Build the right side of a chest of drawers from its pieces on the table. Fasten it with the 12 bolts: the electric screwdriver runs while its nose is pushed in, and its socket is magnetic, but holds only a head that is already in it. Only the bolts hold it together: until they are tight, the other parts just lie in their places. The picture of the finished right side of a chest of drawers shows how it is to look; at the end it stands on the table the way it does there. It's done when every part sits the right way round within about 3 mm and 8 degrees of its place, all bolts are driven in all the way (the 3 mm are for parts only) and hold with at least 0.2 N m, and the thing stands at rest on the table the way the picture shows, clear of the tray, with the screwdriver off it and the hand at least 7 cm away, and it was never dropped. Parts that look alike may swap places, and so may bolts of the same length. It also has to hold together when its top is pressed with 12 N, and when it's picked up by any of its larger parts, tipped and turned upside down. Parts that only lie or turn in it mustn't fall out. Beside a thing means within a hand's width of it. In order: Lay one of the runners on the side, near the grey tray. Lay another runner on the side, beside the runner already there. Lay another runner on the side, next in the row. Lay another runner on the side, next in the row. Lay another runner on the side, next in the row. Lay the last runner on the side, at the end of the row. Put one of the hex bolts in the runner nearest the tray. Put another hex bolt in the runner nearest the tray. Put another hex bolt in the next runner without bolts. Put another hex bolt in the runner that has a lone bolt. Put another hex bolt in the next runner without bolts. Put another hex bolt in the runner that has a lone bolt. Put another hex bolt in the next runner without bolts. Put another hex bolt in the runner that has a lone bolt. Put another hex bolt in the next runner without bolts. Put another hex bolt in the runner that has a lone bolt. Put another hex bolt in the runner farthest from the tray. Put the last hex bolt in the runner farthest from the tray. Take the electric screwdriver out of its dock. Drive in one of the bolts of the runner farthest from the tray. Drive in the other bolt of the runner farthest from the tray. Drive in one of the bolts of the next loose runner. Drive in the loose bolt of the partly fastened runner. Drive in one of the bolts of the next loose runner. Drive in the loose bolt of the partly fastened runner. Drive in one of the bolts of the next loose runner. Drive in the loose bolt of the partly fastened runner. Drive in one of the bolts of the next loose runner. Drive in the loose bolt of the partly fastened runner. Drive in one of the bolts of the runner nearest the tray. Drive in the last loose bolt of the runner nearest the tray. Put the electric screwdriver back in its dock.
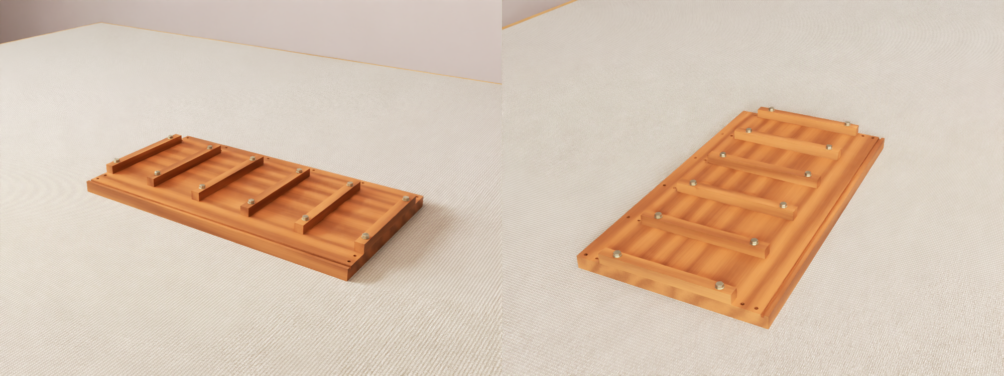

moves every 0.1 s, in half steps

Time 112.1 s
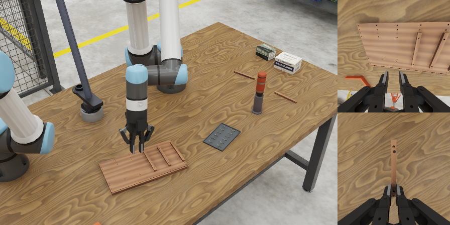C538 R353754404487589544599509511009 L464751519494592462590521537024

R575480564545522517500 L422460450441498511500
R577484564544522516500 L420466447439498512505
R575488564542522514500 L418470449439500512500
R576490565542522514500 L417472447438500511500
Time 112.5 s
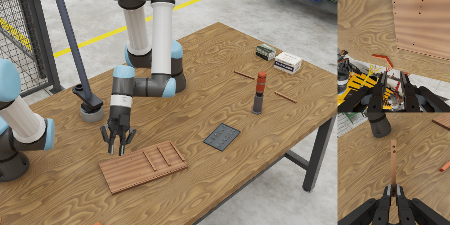C538 R370751418486570570598520500009 L447743507488566426587542524029

R577492567542522514500 L417470444438500511500
R582494568542522514500 L418468437438500511500
R580494567541522516500 L424468429438500511500
R577492567541522516500 L435474426441498511504
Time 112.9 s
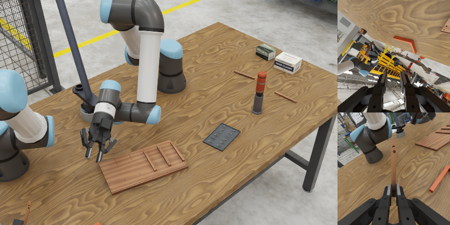C538 R387749433491545589594533493009 L430735493485528405584555503029

R575488570541522516500 L451486430453500510500
R573486574541524516500 L465494439467500507500
R570486574541524516500 L480496455480500503500
R567488577541522516500 L487500467
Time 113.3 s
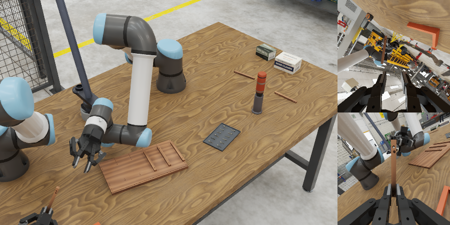C538 R402746449502516599588547490009 L423733481485508401582557492033

R562490580540522514500 L496502484
R556492579535520513500 L499502496499500501503
R543492575527516510500 L500502500499500501503
R528492562516510507500 L500500500500500500494
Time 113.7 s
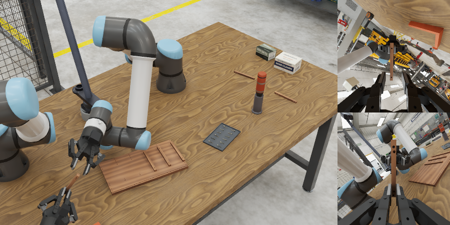C538 R413744466514494599582557492009 L423734480485507401581558492036

R517492543507506504500
R511496526 L500500500
R504498510
hold
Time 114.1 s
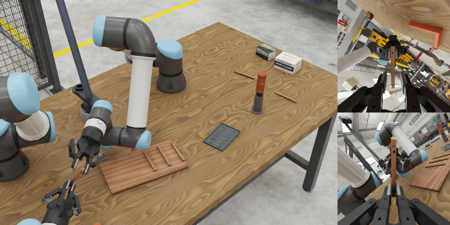C538 R415743470515493599581558492009 L423734480485508401581558492031

R500500500
hold
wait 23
L499500499500500500494
L497498492
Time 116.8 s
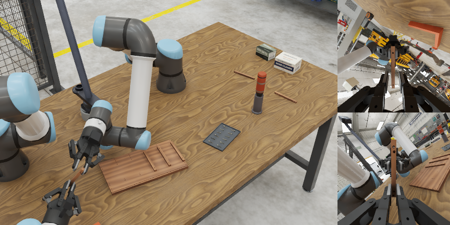C538 R415743470515493599581558492009 L423734480485508401581558492025

L497498486499500501500
L496500482
L496504482
L497502486
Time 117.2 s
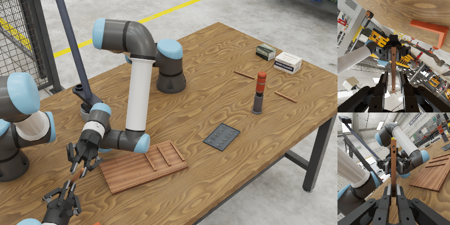C538 R415743470515493599581558492009 L422734476485507401581558492025

L500500489
L500500494500500500503
L500500497500500500503
L500500500500500500475
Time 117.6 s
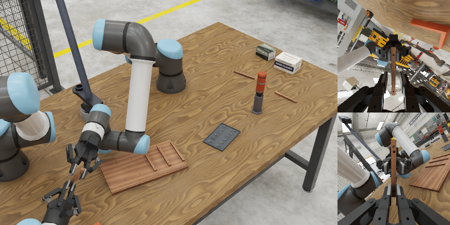C538 R415743470515493599581558492009 L422734475485507401581558492028

hold
hold
hold
hold
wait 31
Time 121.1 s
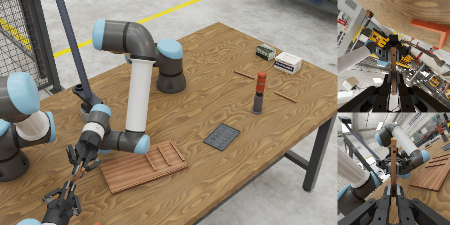C538 R415743470516493599581558492009 L422734475485507401581558492008

R500500500500500500517
hold
hold
hold
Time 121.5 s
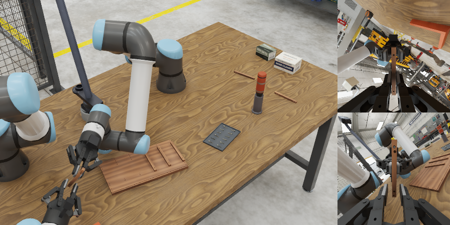C538 R415743470516493599581558491026 L422734475485507401581558492008

R499500499
R497500489
R494502475
R496502459
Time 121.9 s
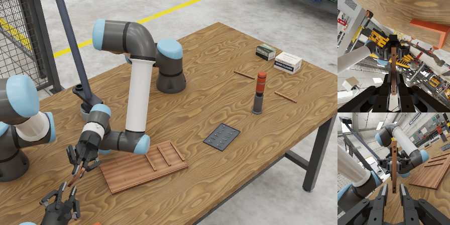C538 R414743466516493599581558491026 L422734475485507401581558492008

R507500459501500499503 L500500503
R534496483 L501498513
R557490512500500500504 L507500527503500500500
R559486529 L514504545513500499500
